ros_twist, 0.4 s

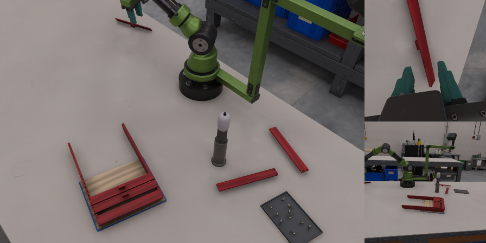R -55 -477 66, -19 -7 -98, -93 -31 21, 40. Camera 744 731 910, -45 -51 -73, -75 67 0

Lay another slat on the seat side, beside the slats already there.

twist: {linear: {x: -0.020, y: -0.004, z: -0.075}, angular: {x: 0.00, y: 0.00, z: 0.06}}
gripper: {position: 0.027}
